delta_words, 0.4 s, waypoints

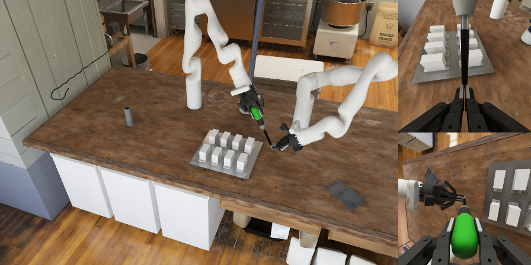R 245 920 1294, 42 87 -27, -83 49 26, 34. L 345 1077 1232, -65 66 38, 51 0 86, 1. Camera 1190, -2 62 78, 100 3 0

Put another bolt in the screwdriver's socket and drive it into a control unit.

R up 1 tipaway 1 cw 3 tipright 1 close 10 L left 1 away 1 tipaway 0 close 1
